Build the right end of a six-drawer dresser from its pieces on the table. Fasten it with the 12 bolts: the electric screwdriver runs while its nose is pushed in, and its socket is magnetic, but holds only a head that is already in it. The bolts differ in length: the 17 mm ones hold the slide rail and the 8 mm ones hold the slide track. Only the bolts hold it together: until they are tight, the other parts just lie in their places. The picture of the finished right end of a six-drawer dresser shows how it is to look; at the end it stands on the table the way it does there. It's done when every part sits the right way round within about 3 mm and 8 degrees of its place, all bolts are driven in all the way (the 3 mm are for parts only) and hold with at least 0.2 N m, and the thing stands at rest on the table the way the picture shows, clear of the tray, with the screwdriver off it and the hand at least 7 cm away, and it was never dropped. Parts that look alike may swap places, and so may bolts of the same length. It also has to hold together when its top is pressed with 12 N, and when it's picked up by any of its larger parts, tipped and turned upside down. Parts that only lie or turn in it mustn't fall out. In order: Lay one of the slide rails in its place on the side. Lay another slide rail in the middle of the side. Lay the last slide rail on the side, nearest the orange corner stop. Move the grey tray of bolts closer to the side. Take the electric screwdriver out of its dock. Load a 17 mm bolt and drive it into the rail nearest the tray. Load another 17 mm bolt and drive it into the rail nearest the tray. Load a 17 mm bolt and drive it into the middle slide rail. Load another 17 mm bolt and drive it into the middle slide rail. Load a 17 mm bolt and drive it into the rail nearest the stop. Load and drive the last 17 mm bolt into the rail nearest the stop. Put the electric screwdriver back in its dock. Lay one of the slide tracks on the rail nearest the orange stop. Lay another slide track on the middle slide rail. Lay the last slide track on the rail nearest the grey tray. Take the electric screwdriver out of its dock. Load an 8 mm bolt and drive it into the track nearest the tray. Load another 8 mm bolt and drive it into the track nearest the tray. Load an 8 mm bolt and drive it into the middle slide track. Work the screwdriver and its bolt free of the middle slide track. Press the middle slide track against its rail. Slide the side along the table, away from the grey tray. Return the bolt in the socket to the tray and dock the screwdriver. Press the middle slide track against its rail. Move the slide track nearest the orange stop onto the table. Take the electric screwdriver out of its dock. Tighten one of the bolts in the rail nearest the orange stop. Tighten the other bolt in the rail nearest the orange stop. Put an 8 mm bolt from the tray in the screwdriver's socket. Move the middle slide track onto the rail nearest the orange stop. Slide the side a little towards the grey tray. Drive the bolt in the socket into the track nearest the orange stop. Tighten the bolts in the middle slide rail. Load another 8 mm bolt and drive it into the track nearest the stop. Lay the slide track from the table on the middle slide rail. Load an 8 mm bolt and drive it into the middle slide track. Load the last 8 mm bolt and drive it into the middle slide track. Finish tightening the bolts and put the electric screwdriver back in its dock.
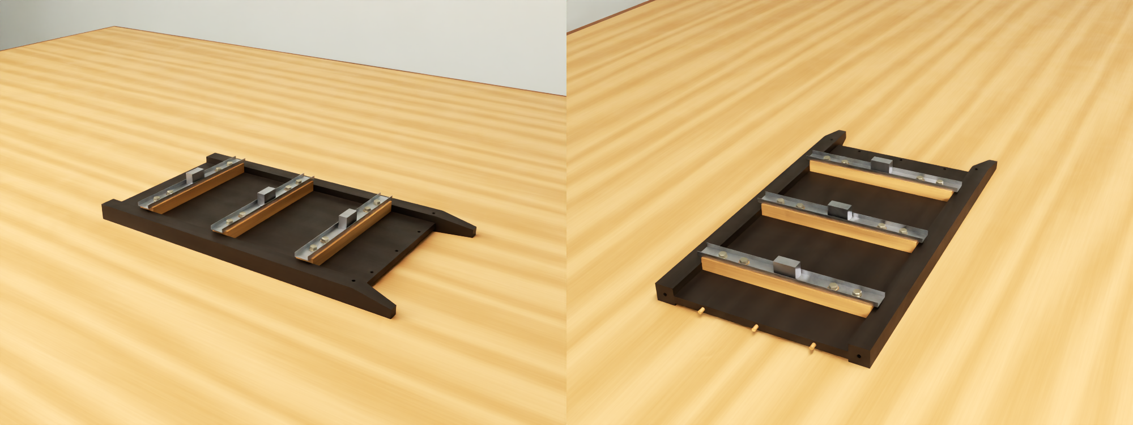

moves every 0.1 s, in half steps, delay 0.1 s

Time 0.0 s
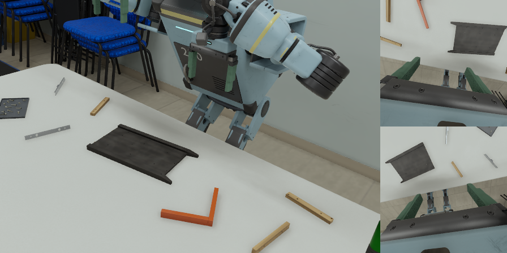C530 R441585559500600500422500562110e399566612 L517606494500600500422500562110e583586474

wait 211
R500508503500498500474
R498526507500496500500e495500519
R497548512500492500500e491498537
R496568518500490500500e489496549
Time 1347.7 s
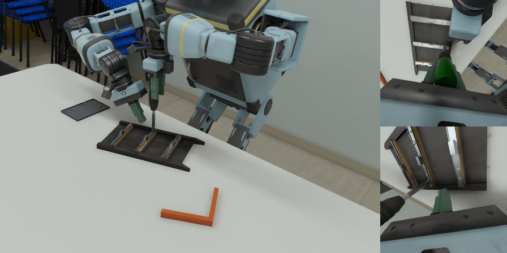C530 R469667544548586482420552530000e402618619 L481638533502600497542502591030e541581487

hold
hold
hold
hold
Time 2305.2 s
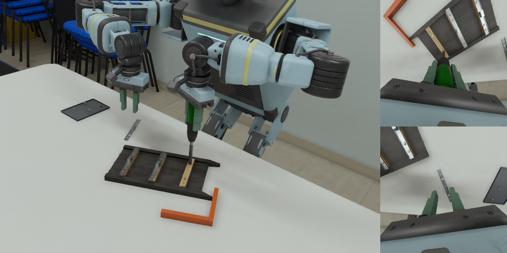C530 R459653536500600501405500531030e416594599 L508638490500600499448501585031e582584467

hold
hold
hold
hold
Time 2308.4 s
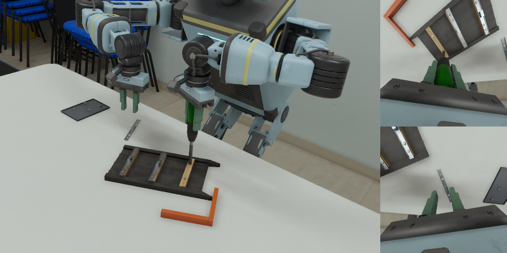C530 R459653536500600501405500531030e416594599 L508638490500600499448501585031e582584467

hold
hold
hold
hold
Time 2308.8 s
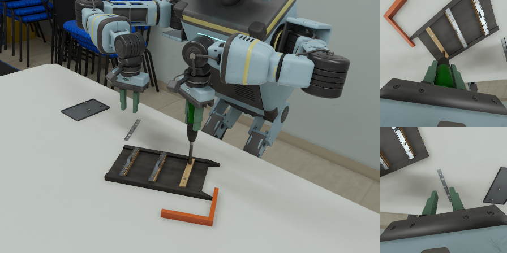C530 R459653536500600501405500531030e416594599 L508638490500600499448501585031e582584467

hold
hold
hold
hold
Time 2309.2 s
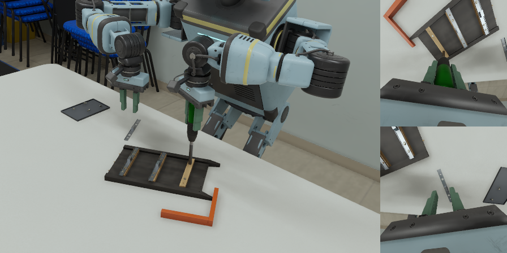C530 R459653536500600501405500531030e416594599 L508638490500600499448501585031e582584467

hold
hold
hold
hold
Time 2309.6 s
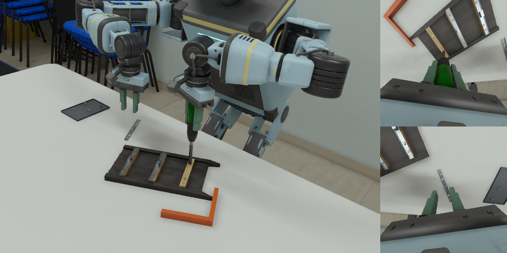C530 R459653536500600501405500531030e416594599 L508638490500600499448501585031e582584467

hold
hold
hold
hold
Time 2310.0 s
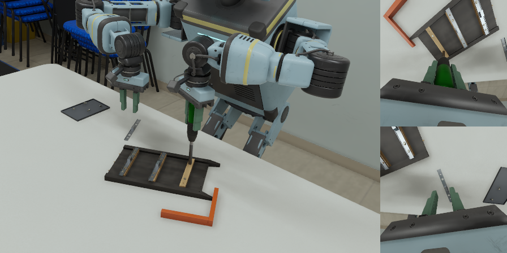C530 R459653536500600501405500531030e416594599 L508638490500600499448501585031e582584467

hold
hold
hold
hold
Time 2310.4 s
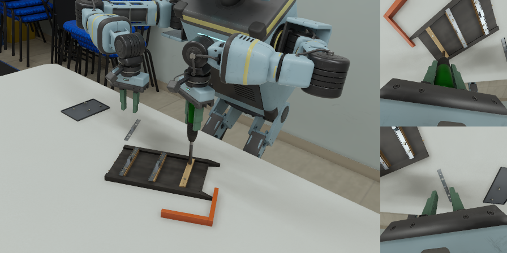C530 R459653536500600501405500531030e416594599 L508638490500600499448501585031e582584467

hold
hold
hold
hold
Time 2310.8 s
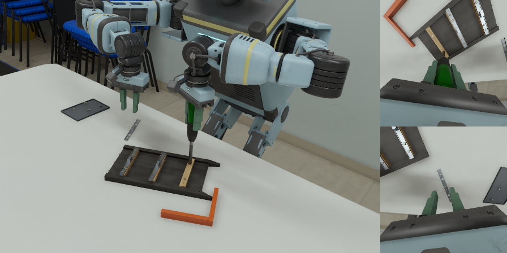C530 R459653536500600501405500531030e416594599 L508638490500600499448501585031e582584467

hold
hold
hold
hold
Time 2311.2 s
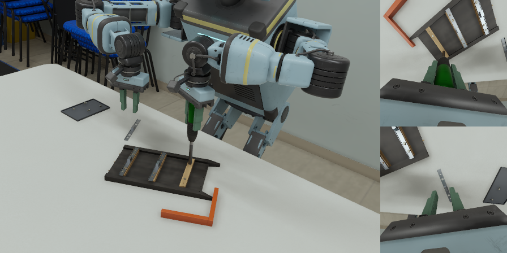C530 R459653536500600501405500531030e416594599 L508638490500600499448501585031e582584467

hold
hold
hold
hold
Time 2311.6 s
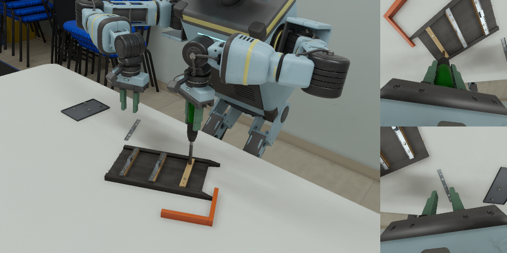C530 R459653536500600501405500531030e416594599 L508638490500600499448501585031e582584467

hold
hold
hold
hold
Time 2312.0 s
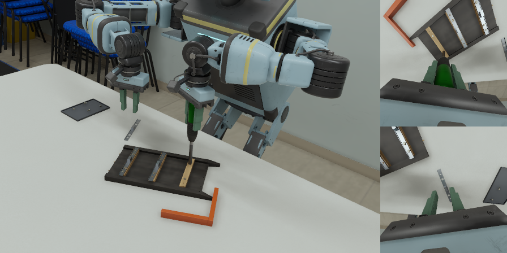C530 R459653536500600501405500531030e416594599 L508638490500600499448501585031e582584467

hold
hold
L500504500
L498508501
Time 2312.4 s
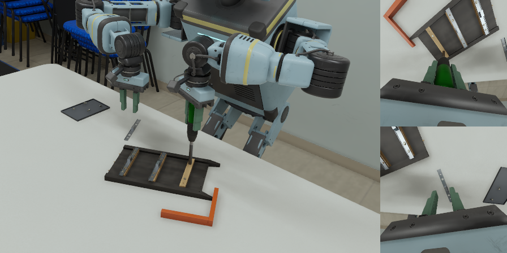C530 R459653536500600501405500531030e416594599 L508638490500600499448501585031e582584467

hold
L498508501
L500508500503500500500
L500508500
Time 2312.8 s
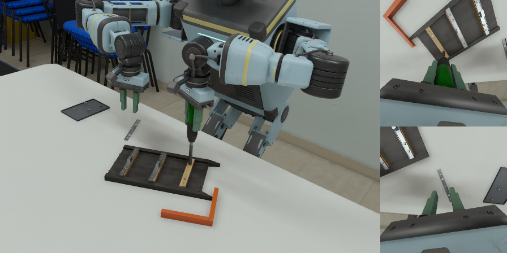C530 R459653536500600501405500531030e416594599 L508639490501600499448501585031e581584467

L500508500
L498508501
hold
hold
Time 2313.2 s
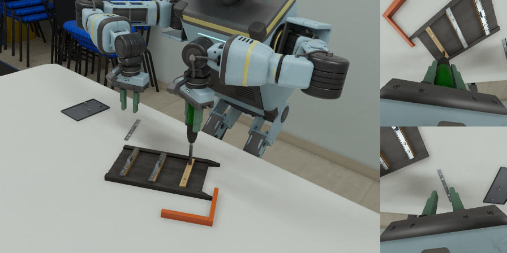C530 R459653536500600501405500531030e416594599 L508639490501600499448501585031e581584467

hold
L501506502
hold
hold
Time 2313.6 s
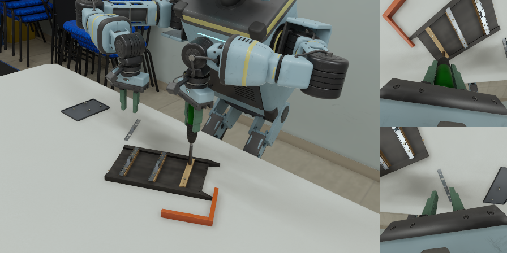C530 R459653536500600501405500531030e416594599 L508639490501600499448501585031e581584467

hold
hold
hold
hold
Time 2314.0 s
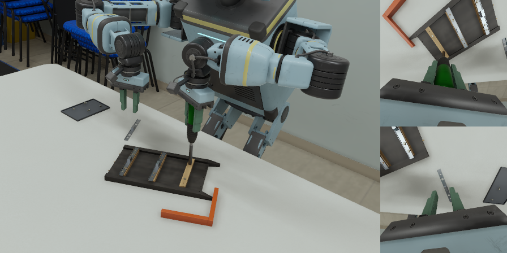C530 R459653536500600501405500531030e416594599 L508639490501600499448501585031e581584467

hold
L498502501
L498500501
L499498498
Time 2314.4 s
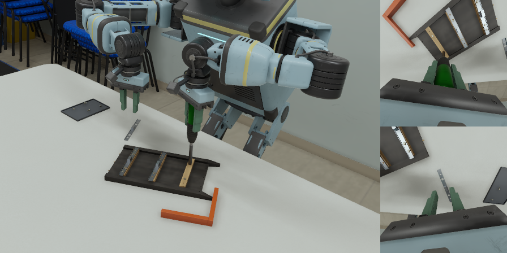C530 R459653536500600501405500531030e416594599 L508639490501600499448501585031e581584467

L499498498e503494500
hold
hold
hold
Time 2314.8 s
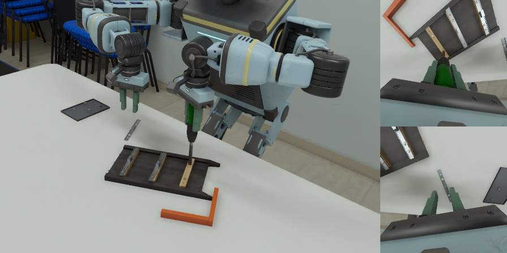C530 R459653535500600501405500531030e416594599 L508639490501600500448500585031e581583467

hold
hold
hold
hold
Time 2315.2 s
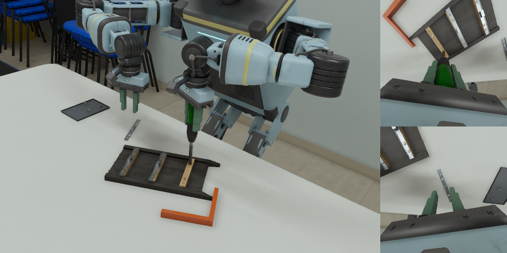C530 R459653536500600501405500531030e416594599 L508639490501600500448500585031e581583467

hold
hold
hold
hold
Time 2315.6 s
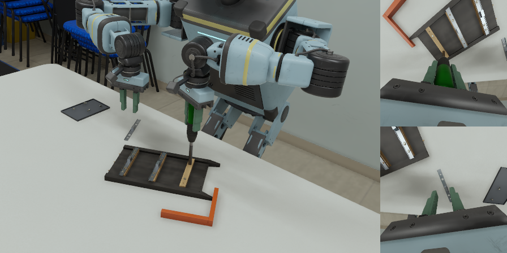C530 R459653536500600501405500531030e416594599 L508639490501600500448500585031e581583467

hold
hold
hold
hold
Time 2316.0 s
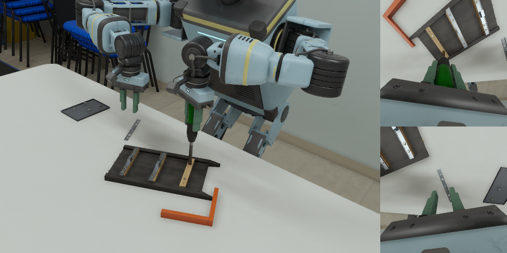C530 R459653536500600501405500531030e416594599 L508639490501600500448500585031e581583467

hold
hold
hold
hold
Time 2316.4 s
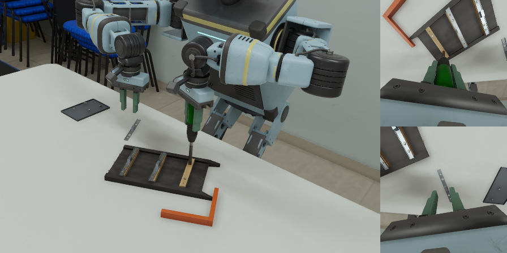C530 R459653536500600501405500531030e416594599 L508639490501600500448500585031e581583467

hold
hold
hold
hold
